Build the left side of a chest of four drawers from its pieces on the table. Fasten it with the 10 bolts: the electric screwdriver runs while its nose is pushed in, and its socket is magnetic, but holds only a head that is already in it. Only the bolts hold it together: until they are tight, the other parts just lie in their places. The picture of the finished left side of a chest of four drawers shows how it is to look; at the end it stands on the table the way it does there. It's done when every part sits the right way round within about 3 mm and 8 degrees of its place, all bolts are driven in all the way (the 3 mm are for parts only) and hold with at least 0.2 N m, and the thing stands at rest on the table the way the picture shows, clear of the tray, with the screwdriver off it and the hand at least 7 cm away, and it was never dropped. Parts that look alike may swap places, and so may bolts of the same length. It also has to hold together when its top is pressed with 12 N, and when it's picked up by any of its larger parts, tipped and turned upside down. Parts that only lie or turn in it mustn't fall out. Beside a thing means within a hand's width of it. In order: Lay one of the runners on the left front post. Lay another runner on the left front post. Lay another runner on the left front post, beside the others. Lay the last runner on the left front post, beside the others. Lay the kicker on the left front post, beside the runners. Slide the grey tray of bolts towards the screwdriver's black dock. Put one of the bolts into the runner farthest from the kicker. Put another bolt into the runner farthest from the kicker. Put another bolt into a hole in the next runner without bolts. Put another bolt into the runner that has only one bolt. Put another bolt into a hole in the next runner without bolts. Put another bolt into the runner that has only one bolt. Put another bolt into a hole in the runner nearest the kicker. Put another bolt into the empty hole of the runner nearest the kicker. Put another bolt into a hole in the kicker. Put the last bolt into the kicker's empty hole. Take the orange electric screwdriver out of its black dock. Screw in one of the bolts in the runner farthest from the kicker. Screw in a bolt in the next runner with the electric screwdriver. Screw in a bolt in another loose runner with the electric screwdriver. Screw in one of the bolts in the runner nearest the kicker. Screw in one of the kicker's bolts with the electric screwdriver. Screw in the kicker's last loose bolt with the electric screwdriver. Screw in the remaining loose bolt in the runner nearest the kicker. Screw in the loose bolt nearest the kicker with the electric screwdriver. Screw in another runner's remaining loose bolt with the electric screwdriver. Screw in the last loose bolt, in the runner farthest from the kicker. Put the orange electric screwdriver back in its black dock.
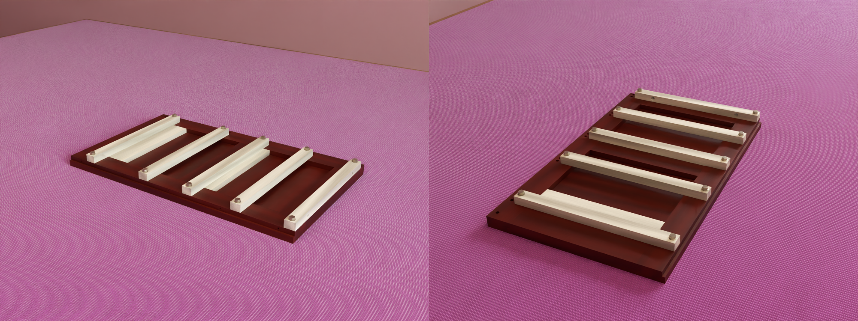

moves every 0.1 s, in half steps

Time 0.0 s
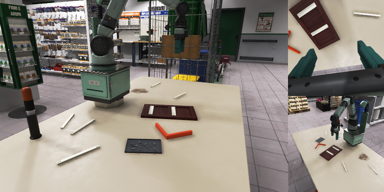C518 R551528534500600500542500591094e477434536

hold
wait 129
R500506506500500500476
R498522520500498500500
R493540538500492500500
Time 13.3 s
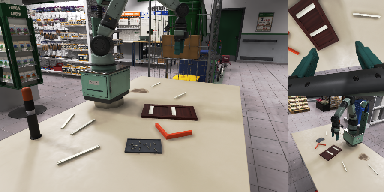C518 R551530537500600500541500591078e478435537

R490558556500480500500
R492566566500472500500
R491570570500466500500
R490570568500464500500
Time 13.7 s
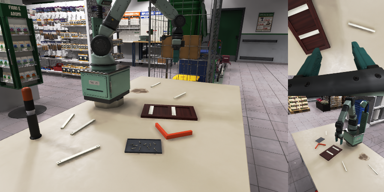C518 R549542548500600500525500597070e483437540

R489570571500464500500
R487572571500464500500
R489572571500464500500
R488570569502464499500
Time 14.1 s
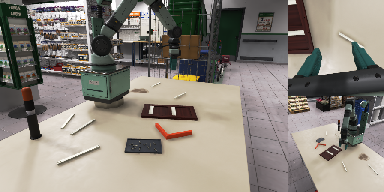C518 R547559565500600500495500600070e491443546

R488568569502466499500
R490568566500466500500
R490570568500464500500
R490572568500464500500
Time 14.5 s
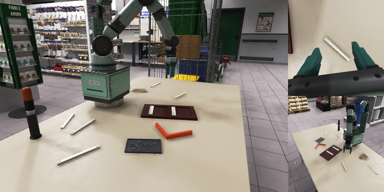C518 R544574579499600500469500595070e499451553

R490574573500464500500
R490566568501470497500
R492556555502478499500
R497538537500488500500
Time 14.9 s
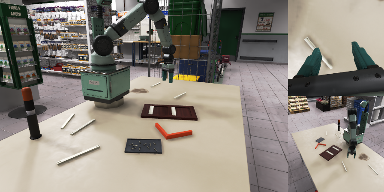C518 R543587592499600500452499588070e506460563

R499518517
hold
hold
hold
R500500500
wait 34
R500500500500500500460
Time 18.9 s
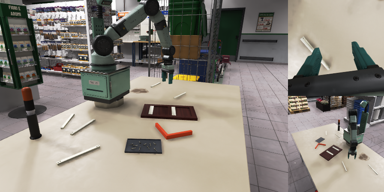C518 R543588593500600500451500587070e506462564

R509508489503494501460
R523518474507486502460
R540532456510478505460
R554544445511470509468
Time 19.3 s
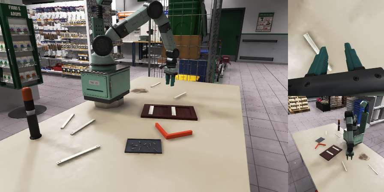C518 R549593587497600505441494581033e512466557

R560552443512468511500
R559556441512466511500
R546554452511472509500
R531552465506482506500
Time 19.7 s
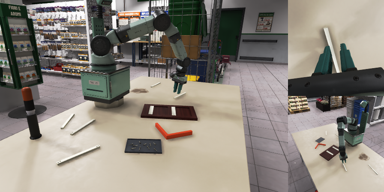C518 R559604576487599511426483565022e523483540

R516536484
R506518492500498500500
R501504497
hold
hold
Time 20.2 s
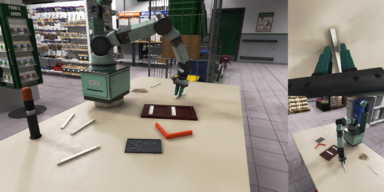C518 R561608574487598511425483564022e524488538

hold
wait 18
R500504500
R500510500
R501512497
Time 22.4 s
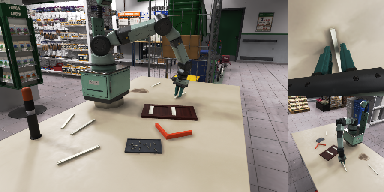C518 R561609574487598511425483564022e525489538

R503508497
R506504494
R508500493
R510498491499502498500
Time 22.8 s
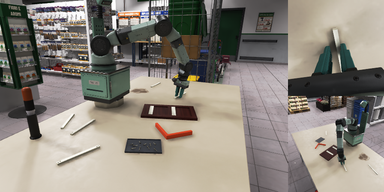C518 R562610573487598511425483564022e525490538

R510498491493500492500
R510498491486500483500
R507494496480500477500
R506490498477500474500
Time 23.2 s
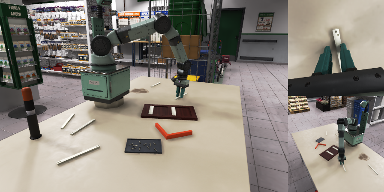C518 R564610571495600505424493565022e523485545

R502490499476500470500
R498494501479500475500
R499496503489500487500
R500498500
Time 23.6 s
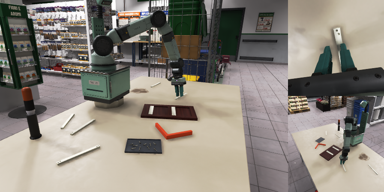C518 R564608571513599489425517564022e518480563

hold
hold
hold
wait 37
R501504502497500499500
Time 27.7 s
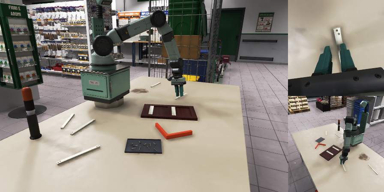C518 R564608571513599489425517564022e518480563

R499508503
R499510503499500498500
R500508500
R500506500
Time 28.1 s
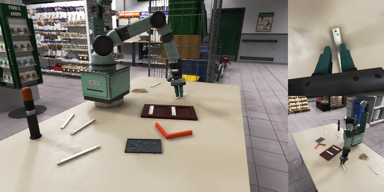C518 R564609572514598488425519564022e517481565

R500508500
R499506503
R495506506
R492506507
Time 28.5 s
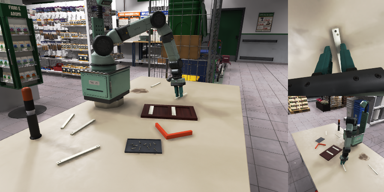C518 R563609572514598488425519564022e517481565

R492508507
R494506506
R495504504
R495500504
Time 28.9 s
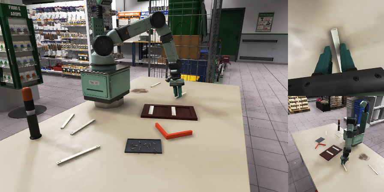C518 R562611573514598488425519564022e517481567

hold
hold
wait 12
R499500503
R494500506
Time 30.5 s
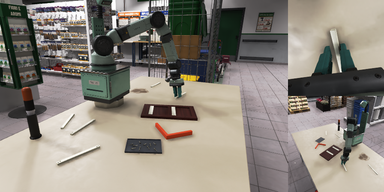C518 R561610574515598488425519564022e517481567

R488498510
R487498512501500502500
R489498512503500503500
R488498510507500508500
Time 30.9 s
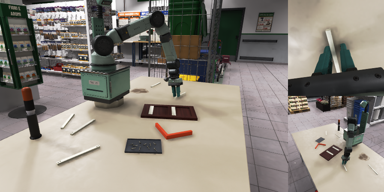C518 R559610576513598489425517564022e516480568

R488496508511500513500
R491494505511500515500
R499494503513500515500
R506494498510500512500
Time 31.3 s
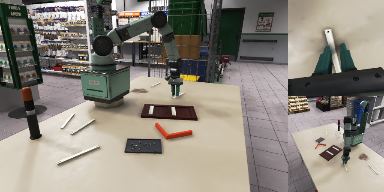C518 R557609577504600497424505565022e519480557

R510494493507500508500
R507496496
R503500497
hold
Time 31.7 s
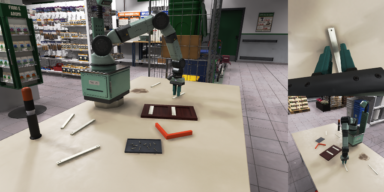C518 R559608576500600500424500565022e521481552

hold
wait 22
R500502500500500500504
R501508497
R501514497500498500500
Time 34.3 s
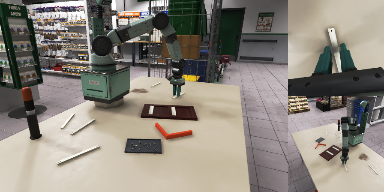C518 R559609576500600500424500565025e521482552

R499516498
R500512500
hold
R500502500
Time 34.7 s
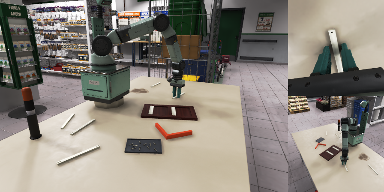C518 R559611576500600500423500564026e522484552

R500500500500500500474
hold
hold
hold
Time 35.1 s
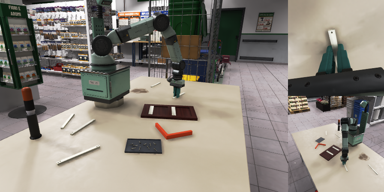C518 R559611576500600500423500564012e522484552

hold
R499484498
R496462495
R488444476500498500500
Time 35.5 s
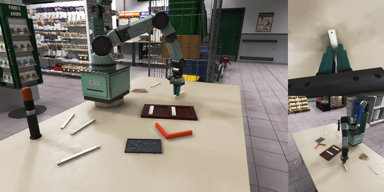C518 R558606575500600500423500564011e521481551

R477442447500494500500
R466452420501490502500
R460466408501488502500
R456480403500486500500
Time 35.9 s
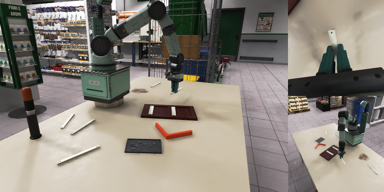C518 R552598561500600500419500559011e516469540

R455488399500482500500
R451492400500478500500
R449494405500476500500
R442496405500474500500
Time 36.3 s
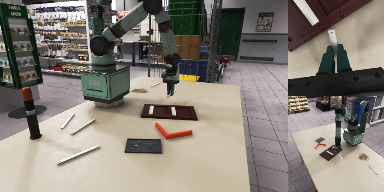C518 R540596538501600501410500544011e510463526

R441496408501474502500
R434496412499474503500
R426492414498474501500
R422492420500476500500
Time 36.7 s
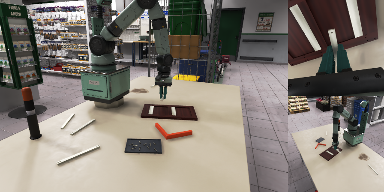C518 R526594520500600500404500526011e504458514

R418494421500480500500
R416502426500484500500
R417510432500486500500
R430530445499490503500
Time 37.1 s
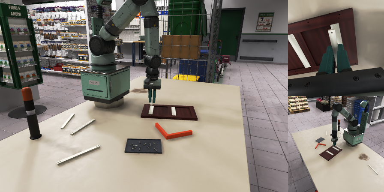C518 R509596504500600501401500515011e498456507

R452552461
R474554477498498501500
R488544489
R497528497
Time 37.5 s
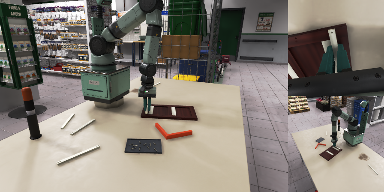C518 R503606500500600500401500513011e508465511

hold
hold
hold
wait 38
R503502501502498499500
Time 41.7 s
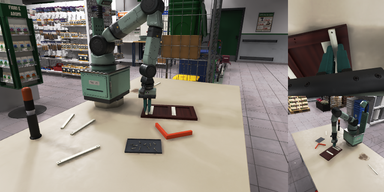C518 R504606500500600500401500514011e510467513

R503506503
R501506504500498500500
R501504504
R501504502
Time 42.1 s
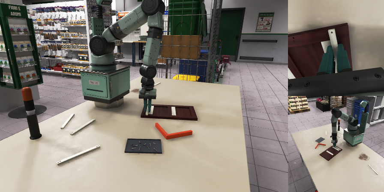C518 R504608501500600500401500512011e511468513

R500504500
R499504498
hold
R500502500
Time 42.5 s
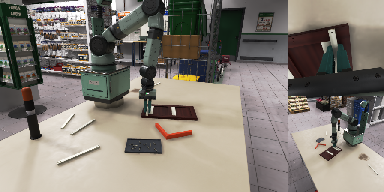C518 R504608501500600500401500512011e511469513

R500502500
hold
hold
hold
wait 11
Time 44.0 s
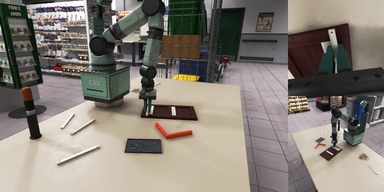C518 R504608501500600500401500512011e511469513

hold
hold
hold
hold
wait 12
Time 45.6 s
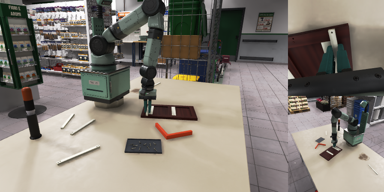C518 R504608501500600500401500512011e512469513

hold
hold
hold
hold
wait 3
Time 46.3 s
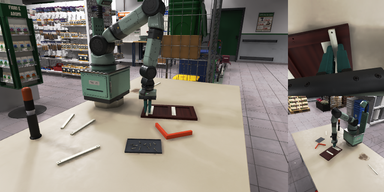C518 R504608501500600500401500512011e511469513

hold
hold
hold
hold
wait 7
